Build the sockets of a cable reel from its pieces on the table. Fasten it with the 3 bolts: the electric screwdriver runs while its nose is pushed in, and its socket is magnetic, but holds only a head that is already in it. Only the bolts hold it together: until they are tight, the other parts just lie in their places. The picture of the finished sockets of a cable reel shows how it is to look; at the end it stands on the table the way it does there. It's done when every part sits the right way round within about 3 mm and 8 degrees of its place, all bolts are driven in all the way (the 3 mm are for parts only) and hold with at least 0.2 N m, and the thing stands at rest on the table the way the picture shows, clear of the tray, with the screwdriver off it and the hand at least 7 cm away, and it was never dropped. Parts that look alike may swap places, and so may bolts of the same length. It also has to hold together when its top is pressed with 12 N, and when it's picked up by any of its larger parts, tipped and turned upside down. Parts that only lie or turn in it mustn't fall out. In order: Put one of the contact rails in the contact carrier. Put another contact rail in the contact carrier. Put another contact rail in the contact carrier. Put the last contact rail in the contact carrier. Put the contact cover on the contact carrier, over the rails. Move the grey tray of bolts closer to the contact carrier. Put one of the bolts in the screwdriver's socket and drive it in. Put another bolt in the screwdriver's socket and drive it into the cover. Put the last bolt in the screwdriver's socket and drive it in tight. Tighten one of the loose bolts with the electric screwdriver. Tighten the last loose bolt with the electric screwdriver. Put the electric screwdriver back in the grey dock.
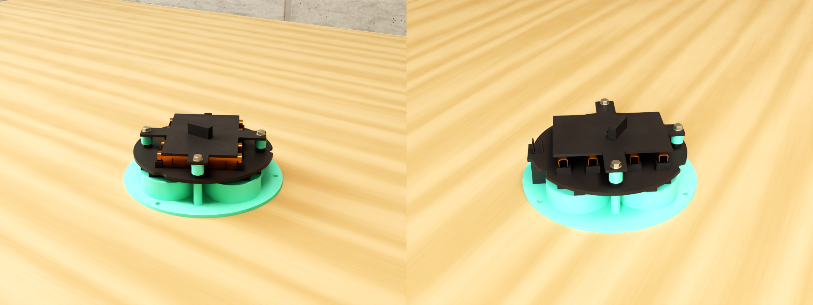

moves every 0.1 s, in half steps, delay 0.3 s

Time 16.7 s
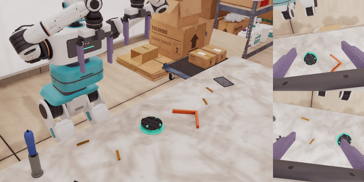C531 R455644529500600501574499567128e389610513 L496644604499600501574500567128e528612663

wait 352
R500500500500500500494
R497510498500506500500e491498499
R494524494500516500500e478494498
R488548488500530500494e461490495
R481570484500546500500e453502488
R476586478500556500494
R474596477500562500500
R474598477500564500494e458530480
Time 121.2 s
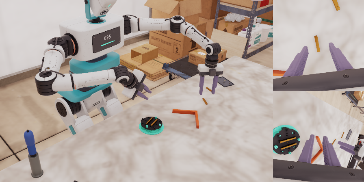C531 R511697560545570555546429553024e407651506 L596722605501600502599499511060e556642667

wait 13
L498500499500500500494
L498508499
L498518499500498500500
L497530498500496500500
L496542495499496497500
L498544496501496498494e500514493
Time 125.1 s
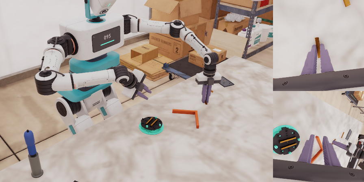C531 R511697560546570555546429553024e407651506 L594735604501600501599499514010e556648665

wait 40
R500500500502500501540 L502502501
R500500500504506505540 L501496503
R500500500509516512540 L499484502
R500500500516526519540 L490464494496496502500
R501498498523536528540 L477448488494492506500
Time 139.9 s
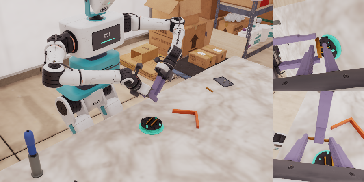C531 R516704564545572552575500434060e414643507 L515705564454571447547570553024e556645674

R495508492497496498500 L529472534501500498500
R493512489489488496500 L543480542504502493500
R490516485476476493500 L557490546506504490536
R490516485464462490500 L570504554510506487500e496488530
R493514484458452489500 L578514561511508486500
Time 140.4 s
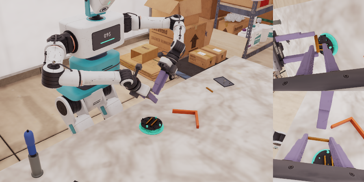C531 R515705564545573552576499435060e414643507 L519700569454572447548570553024e556644680

R495512481455444489500 L582518561512508484500
R495512481457440490500 L582518558513508482500
R493512480458440491500e538478511 L581518560513508482500e496488519
R493514480459438494500 L580518562512510484500
R492514481462436498500 L578518561512510484500
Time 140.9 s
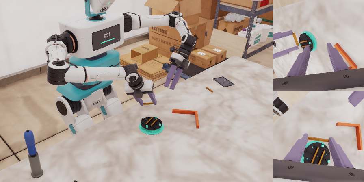C531 R513709559533586540594473480060e419641508 L541701586462582457560557556059e555642689

R492514481464434502500 L578520561513508482500
R493508480466432503500 L579516559513508482500
R492510481470434503500 L579516559512510484500e498492503
R494516483475442506500e535490519 L582518561514510485500
R497522486481452508500 L584516562515508483500
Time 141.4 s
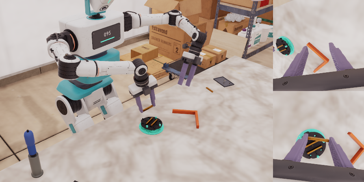C531 R511713554518595524587473541060e429636512 L561706601472591469572542556060e554640693

R499528490488468504500 L581516560515508483500
R497534493493484503500 L578518561514510485500
R498526496497494501500 L580518562514510485500
R500518500 L581518563514510485500
L577518558515510486500
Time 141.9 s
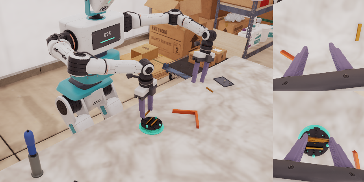C531 R510718550505599509557489582060e438635516 L583711618484597482582523553060e554639693

L566522549514508488500e504498481
R500500500 L548528536512508488500
L532532524509506489500
L517530510507504492500
L506518501503502495500
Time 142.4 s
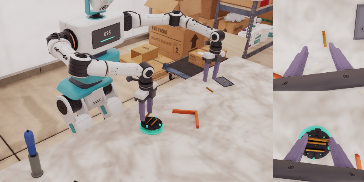C531 R509722550504600508554491583060e439637516 L606716635496600497589505546060e555640690

hold
hold
hold
hold
L500500500
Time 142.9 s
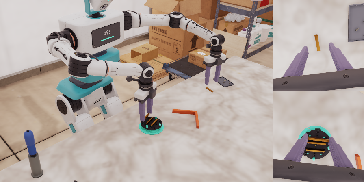C531 R509722550504600508554491583060e439636516 L609722637500600501590499543060e555642688

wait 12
R501506498
R500512496498502499500
R499512497
R500510500
R501508498
R501506498
hold
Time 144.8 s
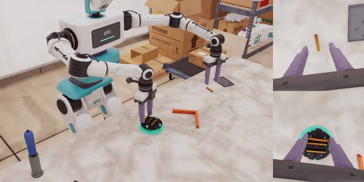C531 R509724549505600508555491583060e439637516 L609722637501600501590499544060e555642688

R499504502
R497504501
R496504502
hold
R496504502
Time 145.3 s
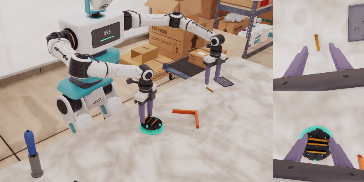C531 R509725549505600507555491583060e439638516 L609722637501600501590499544060e555642688

R497506501
R497506498
R500502496499500502500
R502502497496500502500
R501502498493500503500
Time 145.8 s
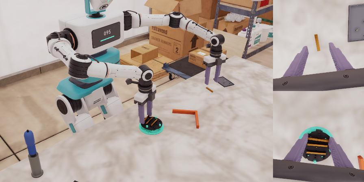C531 R509726549505600507555491583060e439638516 L609722637501600501590499544060e555642688

R501502498493500503500
R500502500
R499502502496500502500
R499502502
R500502500496500502500
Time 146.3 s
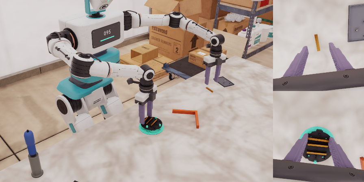C531 R509726549502600504555496583060e441638517 L609722637501600501590499544060e555642688

R500502500
R501502503
hold
hold
R500502500500500500500
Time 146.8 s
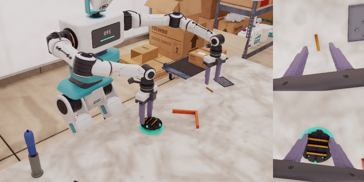C531 R509727549500600501555499583060e443637519 L609722637501600501590499544060e555642688

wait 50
R500502500500500500515 L500500500500500500494
R500502500500500500507 L500506500
L498516499
L498532499502498501500
L497544498502496501494
L497546498
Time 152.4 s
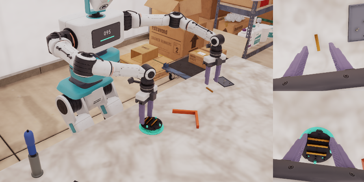C531 R509727549500600500555499583074e443637519 L609722637501600501590499544060e555642688

L497540498498500499494
R500492500 L497528498
R499482502 L498516499501500498494
R499470502 L500508500
R500460500 L500504500500500500494
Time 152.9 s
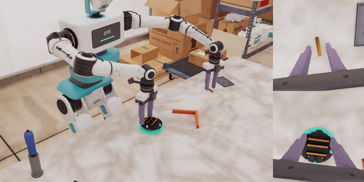C531 R509727549500600501555499583067e443637519 L608732637500600502589499545042e555647686

R503458499
R502468501 L501504503500500500494
R500482500
R501492498 L502504504500500500494
hold
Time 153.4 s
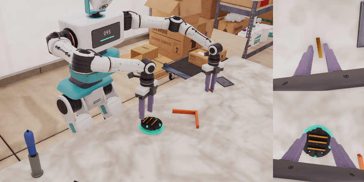C531 R509720549501600501555499583067e442633518 L608735636500600502589499545030e555647686

L502504504501500498494
hold
L501504503500500500495
hold
hold
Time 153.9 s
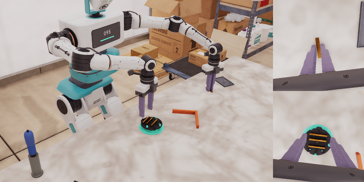C531 R509716549501600501555499583067e442632518 L608735636500600501589499545013e555647686

hold
L502504504500500500497
L501504503500500500497
L501504503501500498497
hold
hold
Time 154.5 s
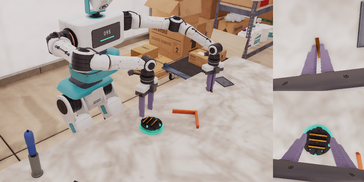C531 R509716549500600501555499583067e442632518 L608735636500600501589500545010e555647686

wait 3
R500498500501504498516 L501500503
R501496503504512498500 L501490503
R501492505510524495500 L497474498499498502500
R501486510518540490500 L484452488495496504500
R500480512523552488500 L469440477494496506500e498472520
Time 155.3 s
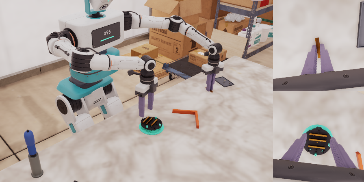C531 R509716549501600501557498582067e442632518 L608734637501600502589499545010e555647686

R502476513528560489500e453500477 L454438468490494508500
R504476512531562491500 L441446455487492513500
R504476512534562495500 L432462445486490515500
R501478514536562498500 L428478438486490515500
R502474513538560499500 L423486438486492515500
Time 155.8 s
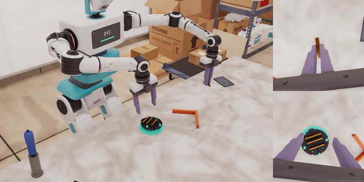C531 R509711552513598515583481552083e432633513 L601722632497600497588504548010e555642691

R502474513541558501500 L419488437486492515500
R502474513545556503500 L417490436486490515500
R500474512545554506500e452512490 L416492433486490515500e501500498
R500474512546552509500 L417490432485492517500
R503478514543546510500 L418488434485492517500
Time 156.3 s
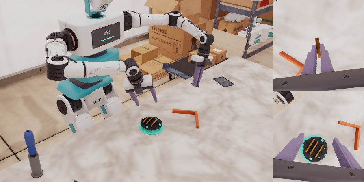C531 R510704555532587538595473482083e419636508 L578715614483597482580524554010e554642693

R509488517537536508500 L417490436488492516500
R512500519526524507500 L415490435488492516500
R514514520514512504500 L415486435485492517500e503504483
R514520520506506501500 L417484436487492518500
R510518515 L418486434488492516500
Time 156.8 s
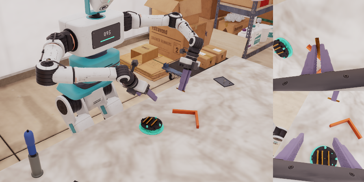C531 R512699559545572552578497437083e409640506 L555712596472591468571542557010e555643691

R508512507500500500500 L419488433488492516500
L419486433487492518500
L420488436487494518500e502512466
L426490441488494516500
L437490453492494514500
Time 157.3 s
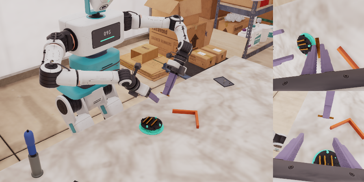C531 R515702563546571554575501434083e411643507 L532708577461581456558559556010e556646684

L457492467495496509500
L475494480495498504500
hold
L498498499499500502500
hold
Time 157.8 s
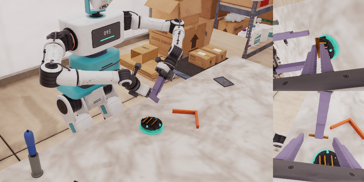C531 R514703562546571554575501434083e412642507 L515705564454572448548569554010e556649675

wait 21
R500500500500500500494
R501504503499500502500
R501508505
R503510507496500502494
R503512507495502504494
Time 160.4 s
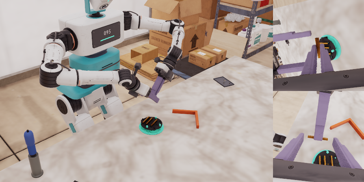C531 R514702563546571554575501434083e412642507 L514705564453571447547570553010e556649675

R502508504496502502495
R501502503
hold
hold
R500500500500500500494
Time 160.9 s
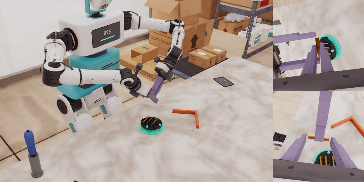C531 R515705564545573551575501434068e414641507 L514705564453571447547570553010e556649675

hold
R500500500500500500494
hold
R500500500500500500494
hold
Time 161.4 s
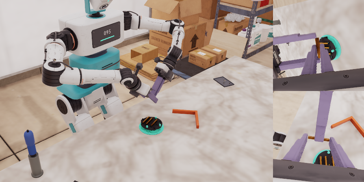C531 R515705564545573551575501434062e414641507 L514705564453571447547570553010e556649675

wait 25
L500500500500500500514
hold
hold
hold
hold
L504492505
L512484512
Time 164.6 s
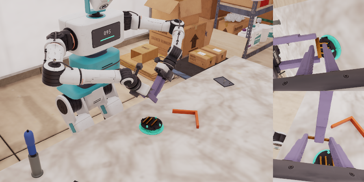C531 R515705564545573551575500434059e414641507 L514705564453571447547570553024e556649675

R498502499 L518474520
R497506493498498499500 L522468525
R497512489492490498500 L517470522
R501514482483480494500 L511478516
R507514476471468490500 L507488509
R510514471461456488500
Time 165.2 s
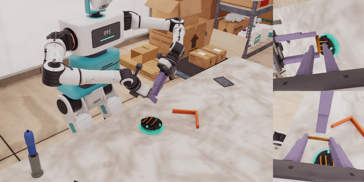C531 R515706564545573551575500434059e414642507 L518700568454571447547570553024e556647679

R512514468456446488500
R513512466455442489500
R514510469457440490500
R514510469457438493500
R515512467461436495500e550482521
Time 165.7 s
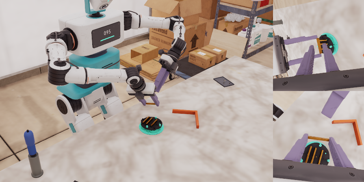C531 R516709558537582544590480462059e421641509 L520697570453571447547570553024e556646682

R513512466463436499500
R513510466467434501500
R513510466468432502500 L500500500
R514512469472438504500
R511518474478448505500
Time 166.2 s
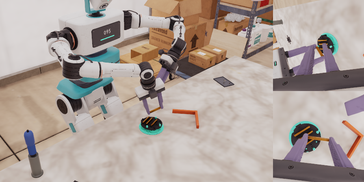C531 R520712549522594527591471529059e435637514 L520696570453571447547570553024e556646682

R508526484485462505500
R505532491492478502500
R502528497495490501500
R500520500
R500510500
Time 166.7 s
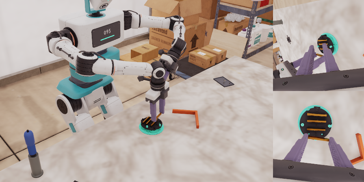C531 R523716541507599511560487579059e446637521 L520697570453571447547570553024e556646682

R500504500
hold
hold
hold
hold
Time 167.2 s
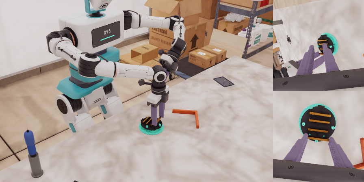C531 R524722540505600508555490583059e448639522 L520696570453571447547570553024e556646682

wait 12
R500504500
R499512497
R499514497
R499510497
R501508498
R500508500
hold
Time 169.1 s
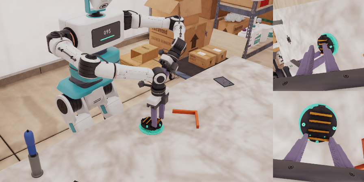C531 R524724540505600508555490583059e448640522 L520697570453571447547570553024e556646682

R497502501
hold
R497500501
hold
R497500501
